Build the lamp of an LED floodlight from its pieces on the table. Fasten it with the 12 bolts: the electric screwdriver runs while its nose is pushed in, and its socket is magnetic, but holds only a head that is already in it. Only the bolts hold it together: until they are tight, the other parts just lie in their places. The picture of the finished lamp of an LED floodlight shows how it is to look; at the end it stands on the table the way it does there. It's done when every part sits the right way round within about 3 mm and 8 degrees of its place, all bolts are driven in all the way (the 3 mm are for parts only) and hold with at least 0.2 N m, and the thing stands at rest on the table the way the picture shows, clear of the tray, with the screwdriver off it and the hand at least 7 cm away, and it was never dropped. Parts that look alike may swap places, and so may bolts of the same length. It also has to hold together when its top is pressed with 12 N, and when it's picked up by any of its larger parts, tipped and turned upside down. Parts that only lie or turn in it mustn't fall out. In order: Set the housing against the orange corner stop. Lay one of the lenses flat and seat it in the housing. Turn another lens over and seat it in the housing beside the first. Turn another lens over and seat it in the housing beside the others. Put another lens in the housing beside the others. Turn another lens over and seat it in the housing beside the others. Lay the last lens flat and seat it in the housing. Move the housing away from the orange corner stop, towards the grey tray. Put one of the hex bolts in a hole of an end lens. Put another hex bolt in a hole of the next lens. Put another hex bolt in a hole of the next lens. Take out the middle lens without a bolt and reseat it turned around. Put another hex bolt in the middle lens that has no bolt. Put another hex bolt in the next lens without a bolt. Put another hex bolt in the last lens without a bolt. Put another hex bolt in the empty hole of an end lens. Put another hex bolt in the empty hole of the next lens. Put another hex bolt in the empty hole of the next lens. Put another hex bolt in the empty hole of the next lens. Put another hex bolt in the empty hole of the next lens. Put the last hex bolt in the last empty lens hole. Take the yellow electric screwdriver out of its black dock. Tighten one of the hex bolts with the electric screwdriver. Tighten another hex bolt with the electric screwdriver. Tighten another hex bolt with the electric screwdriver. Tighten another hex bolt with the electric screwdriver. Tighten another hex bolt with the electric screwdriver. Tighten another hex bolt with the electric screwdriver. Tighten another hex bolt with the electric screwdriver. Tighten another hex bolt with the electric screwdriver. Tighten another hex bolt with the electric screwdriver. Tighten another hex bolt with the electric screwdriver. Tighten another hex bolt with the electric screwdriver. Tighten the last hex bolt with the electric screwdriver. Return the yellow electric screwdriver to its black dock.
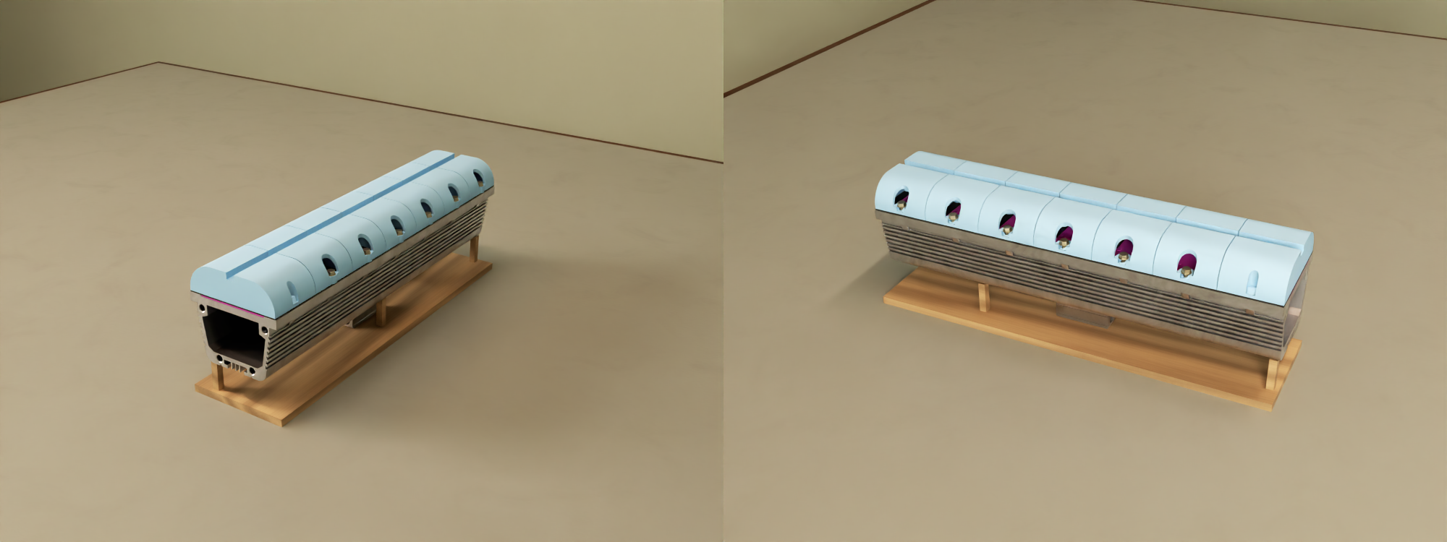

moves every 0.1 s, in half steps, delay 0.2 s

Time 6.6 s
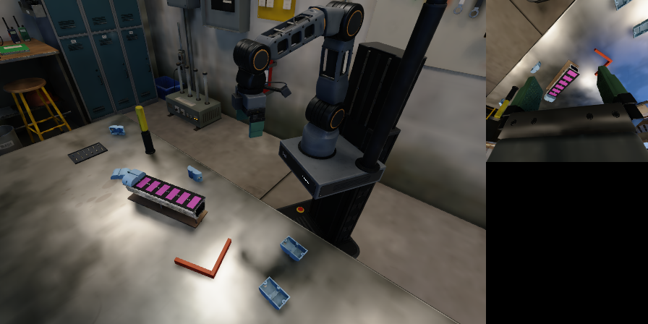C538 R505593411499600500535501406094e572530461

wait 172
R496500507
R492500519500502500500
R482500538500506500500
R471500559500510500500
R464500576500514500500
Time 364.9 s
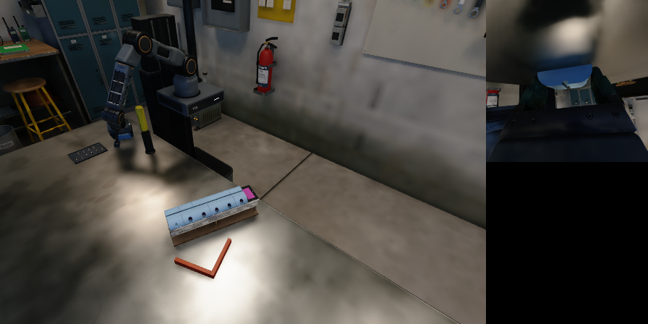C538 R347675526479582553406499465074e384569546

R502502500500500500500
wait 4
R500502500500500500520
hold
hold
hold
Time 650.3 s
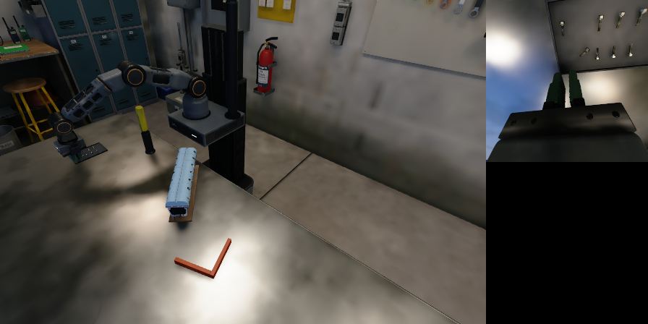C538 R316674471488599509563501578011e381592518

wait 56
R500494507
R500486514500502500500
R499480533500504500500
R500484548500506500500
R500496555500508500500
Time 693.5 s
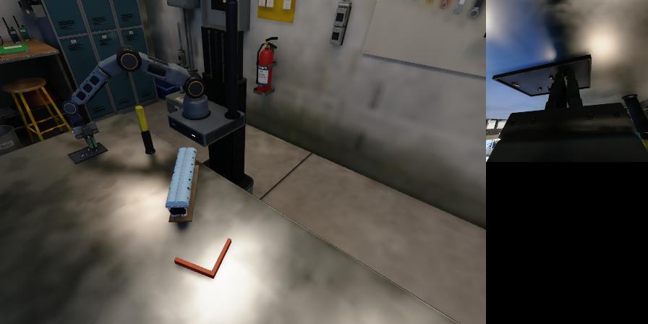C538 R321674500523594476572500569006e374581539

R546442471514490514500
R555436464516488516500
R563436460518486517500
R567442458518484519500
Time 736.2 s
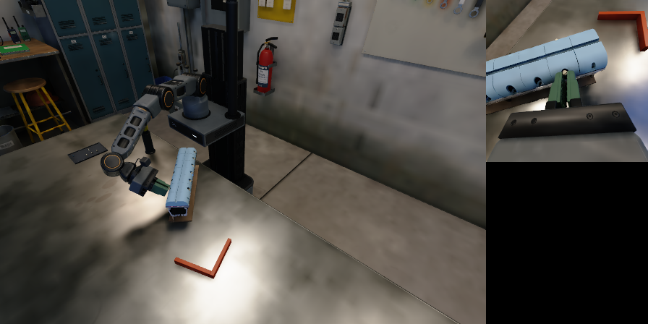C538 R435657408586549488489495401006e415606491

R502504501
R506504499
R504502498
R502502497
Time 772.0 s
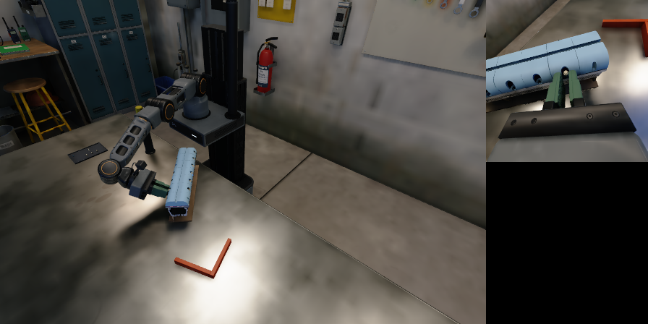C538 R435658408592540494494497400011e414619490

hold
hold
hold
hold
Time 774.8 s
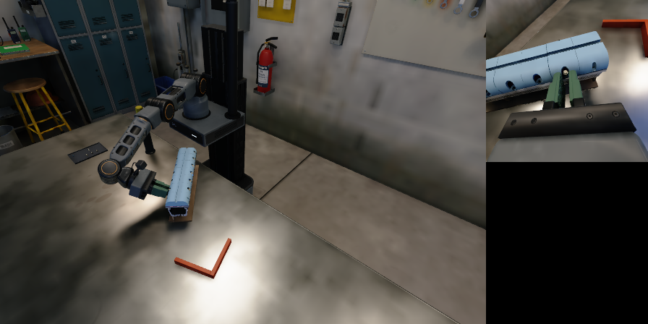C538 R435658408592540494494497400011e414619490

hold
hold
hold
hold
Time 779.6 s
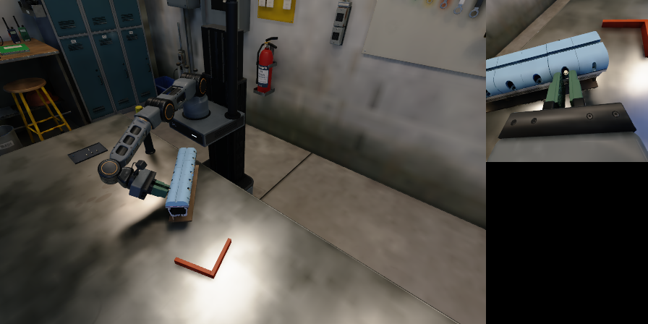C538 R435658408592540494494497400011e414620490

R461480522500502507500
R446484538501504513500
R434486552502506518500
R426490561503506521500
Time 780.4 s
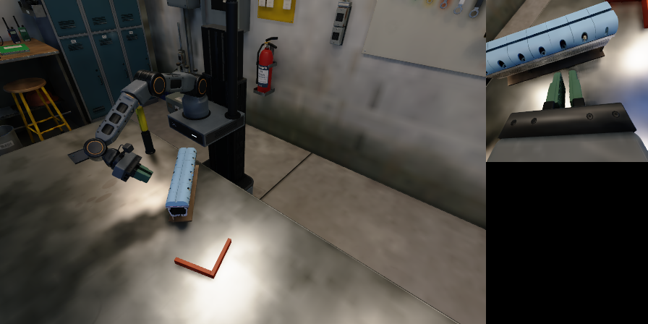C538 R413653424582556488488497401011e404588501

R419506564506504521500
R419506561504504522500
R420508559504506522500
R419510564504506522500
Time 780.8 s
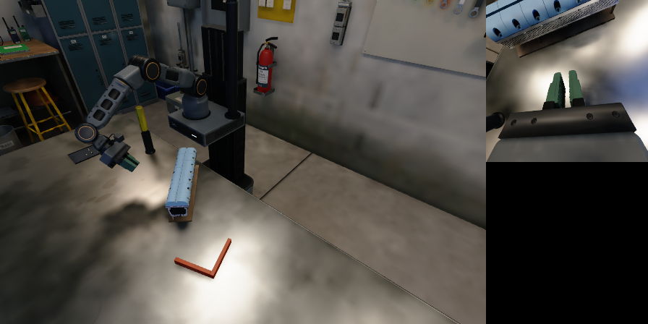C538 R395653439572569487484498401011e399579509

R418512566506506521500
R420512562506506521500
R417516563507506522500
R417518563507506522500
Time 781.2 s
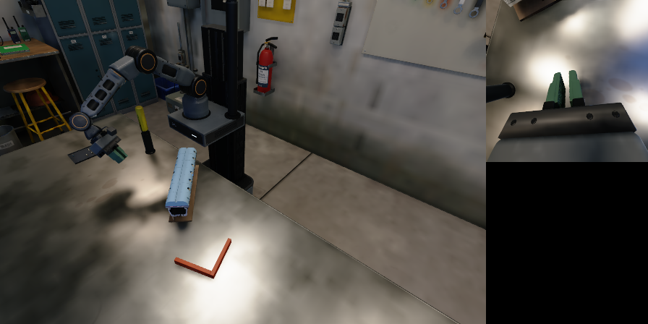C538 R377656453559579486479499402011e395574517

R419520564506506521500
R419518564506506521500
R419520564507506522500
R419524564507508522500
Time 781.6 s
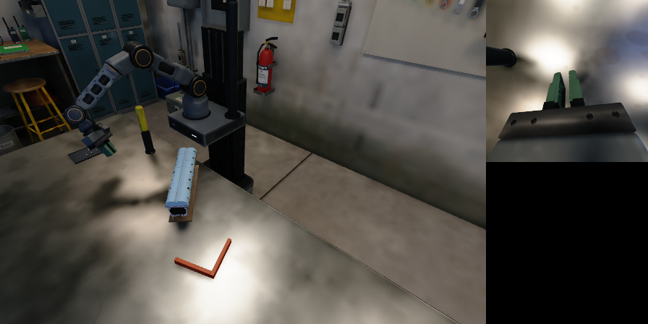C538 R359659467546588487475499403011e390573523

R422524563507506522500
R421526561508506520500
R420530559508506520500
R422532559507506519500
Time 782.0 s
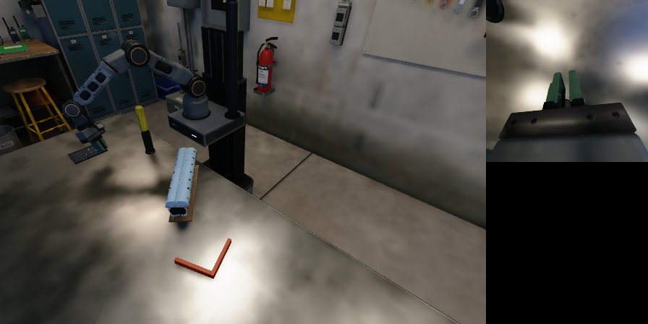C538 R342664481530595490470500405011e384574529

R427534555507506519500
R436532549506506516500
R455524535504504512500
R472514520503502507500
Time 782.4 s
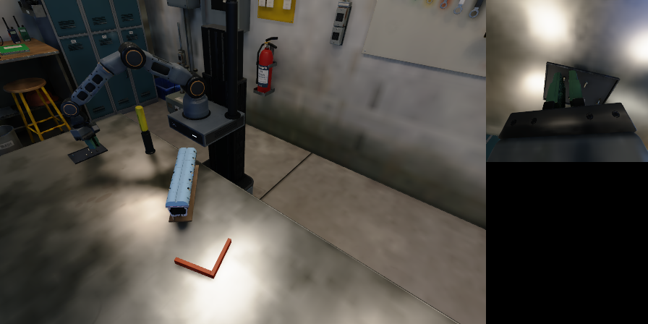C538 R325671494517598494466500406011e379578533

R488506507502500504500
hold
hold
hold
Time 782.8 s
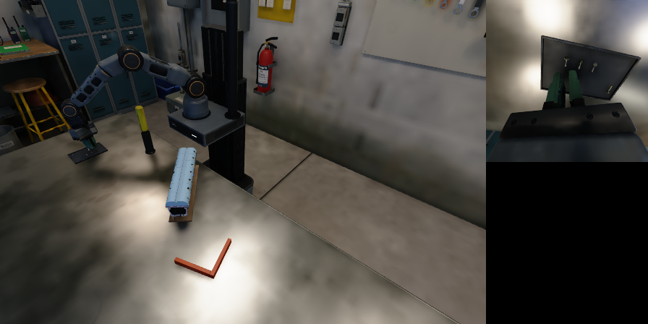C538 R320674498512599496465500406011e377580533

hold
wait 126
R500500500501502503500
R501500498503504507500
R504500498507508512500
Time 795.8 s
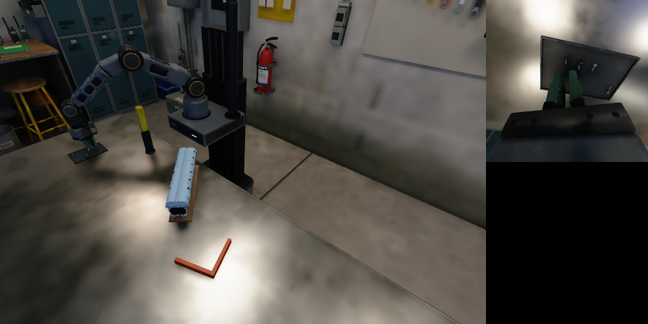C538 R320674498512599496464500407011e377579533

R507500497511514517500
R509502497513516521500
R508500496513516523500
R509500497515518524500
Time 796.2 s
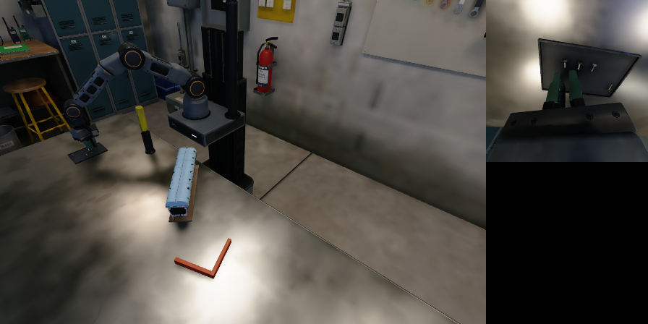C538 R321674497502600501457502410011e381576532

R511500495515518524500
R511500495513518523500
R509500497513516523500
R507500497511512519500
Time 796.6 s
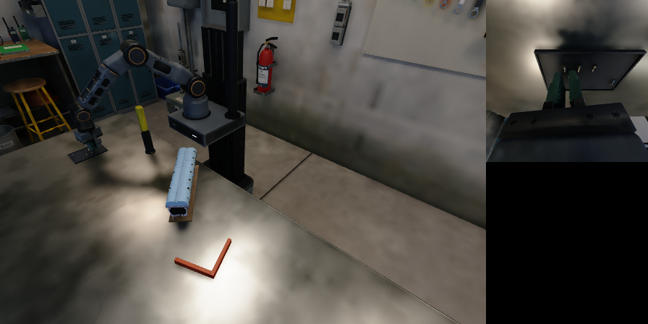C538 R323674496484598513445502417011e386573528

R506502499507510514500
R503506499504506508500
R502510501
R500510500
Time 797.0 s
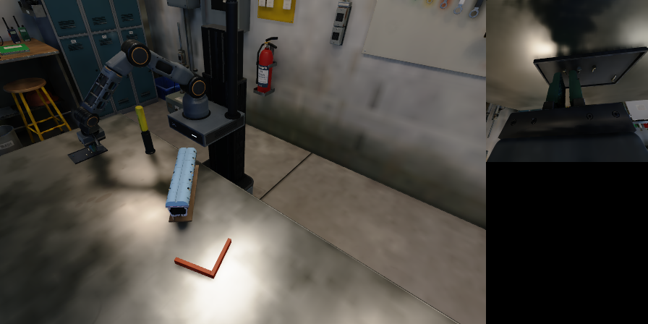C538 R325674495473594521437500422011e388573525

R500508500
R500506500
R500502500500502500500
R500502500500502500489
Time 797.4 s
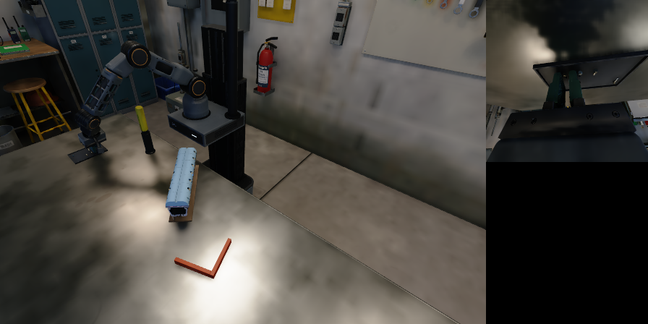C538 R325676495473594522437500422011e388574525

hold
hold
hold
hold
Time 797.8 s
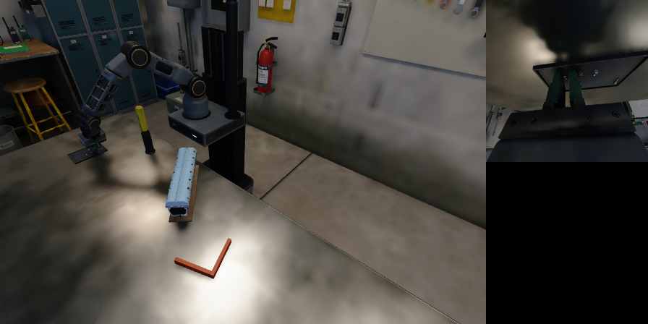C538 R325676495473594522437500423011e387574525

hold
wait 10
R500498500
R504488498500498500500
R514478490498496496500
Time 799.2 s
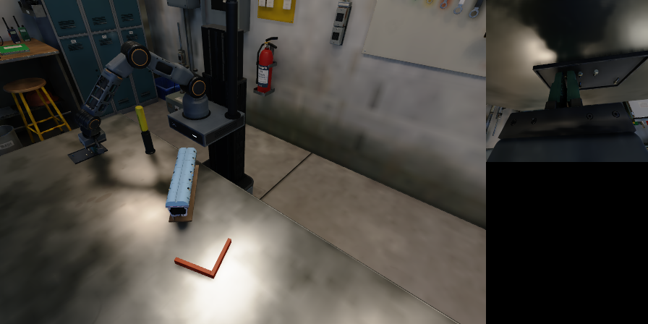C538 R325676495473594522437500423006e388574525

R535478476491494489500
R557482458486490481500
R574482446484484477500
R584482443483482475500
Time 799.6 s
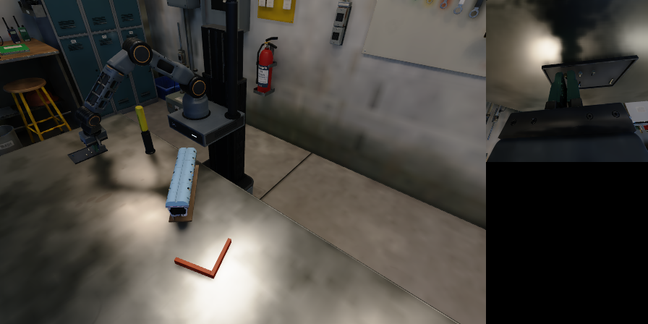C538 R332672490479597515441500420006e391570525

R588480441482484473500
R587480438481484471500
R588482436482482469500
R587484438484482470500
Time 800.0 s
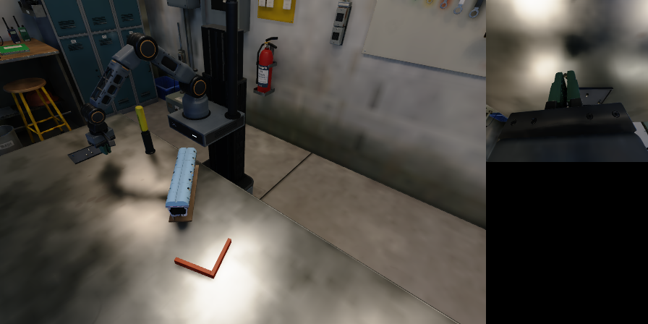C538 R351668477498600501452499413006e398565525

R587484438486482471500
R590482437487482470500
R587480438488484468500
R586480439488484468500
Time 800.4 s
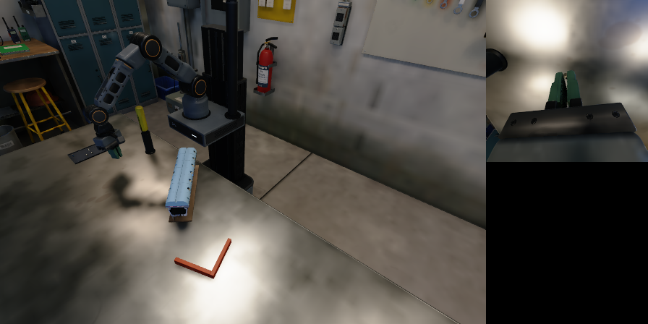C538 R371664463520598492464499407006e402565521

R586482439488482468500
R586482439489482469500
R585482441491482467500
R587480438492482466500
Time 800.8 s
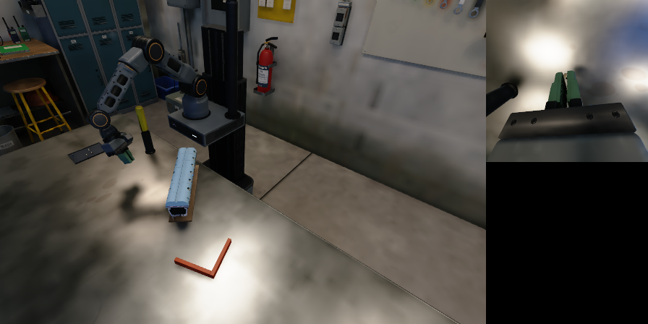C538 R389660450543589488476499403006e405568515

R586480439493484467500
R586480439495484468500
R586480439495482468500
R583482440495482468500
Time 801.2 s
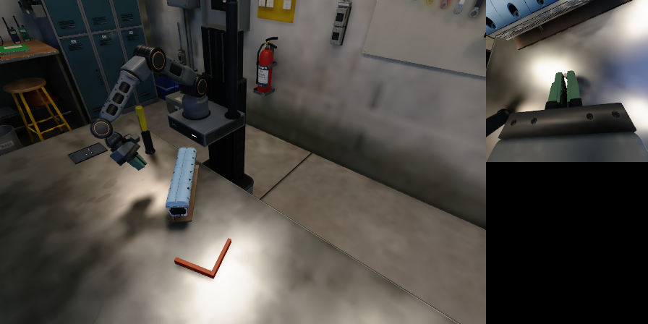C538 R408655437565576491489498401006e408575507

R582484442498484467500
R581486443499484468500
R572490449499486473500
R556496463499490480500
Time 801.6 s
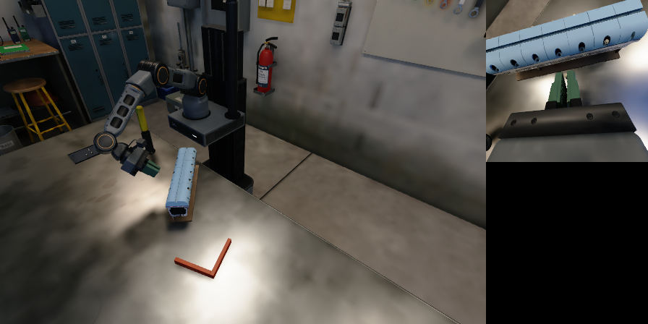C538 R427652424581558500502498400006e412589497

R534510482499496487500
R516516494
R504510498
hold
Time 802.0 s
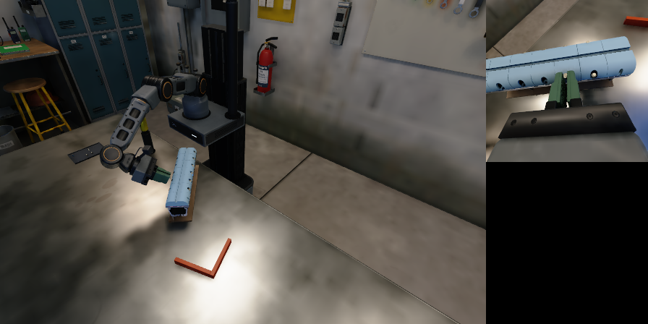C538 R435653419587550504506497400006e415598493

hold
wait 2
R500500500500498500500
hold
hold
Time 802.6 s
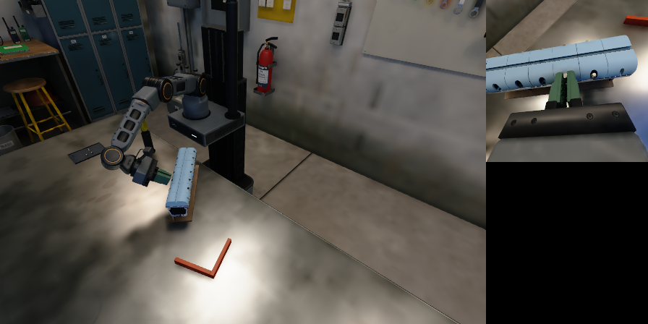C538 R435653419587550504506497400006e415599493

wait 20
R500502500
R501508498
R501512498
R501510498
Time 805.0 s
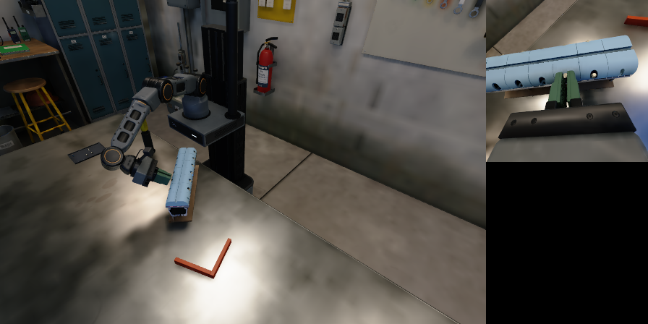C538 R435654419587550504507497400006e415600492

R500506500
R500506500
R500506500
hold
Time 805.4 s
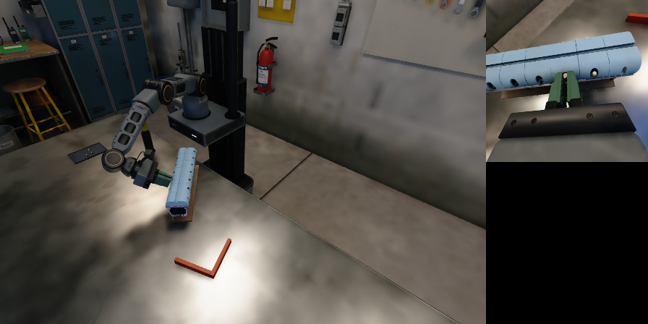C538 R435656418587550504507497400006e415601492

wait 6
R500500500500500500514
R500500500500500500505
hold
hold
hold
hold
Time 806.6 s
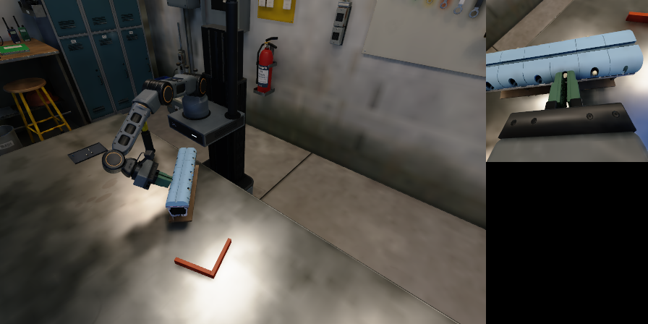C538 R435656418587550504507497400010e415601492

hold
hold
hold
hold
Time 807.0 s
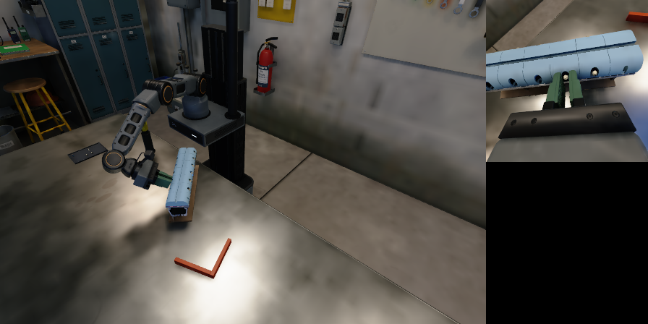C538 R435657418587550504507497400011e415601492

hold
hold
hold
hold
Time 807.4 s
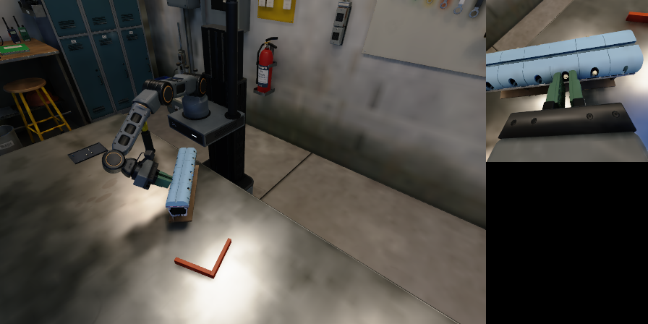C538 R435656418587550504507497400011e415601492

hold
hold
hold
R494492501
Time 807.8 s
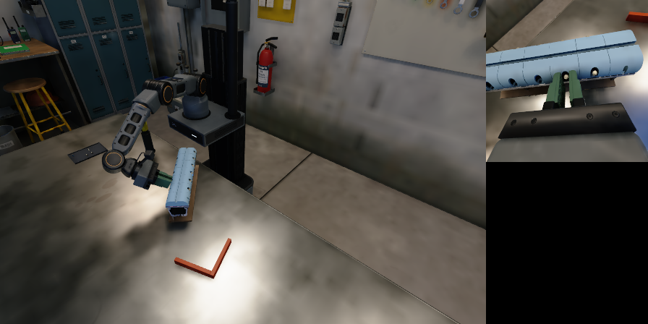C538 R435656418587550504507497400011e415601492

R486482503500502500500
R467486514501506506500
R449496526501508510500
R434504538500512514500
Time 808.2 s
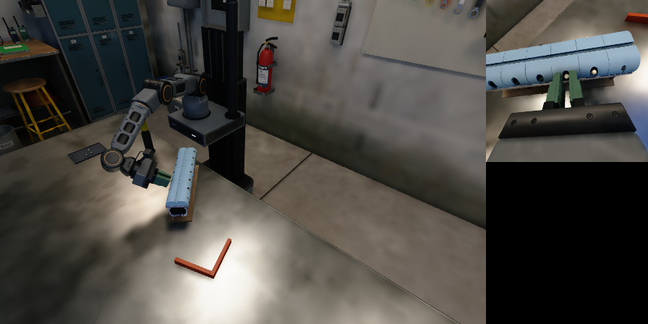C538 R433654419586550503506497400011e413598494

R421512546501516517500
R416512550502516518500
R416512550502514518500
R418514551502514518500
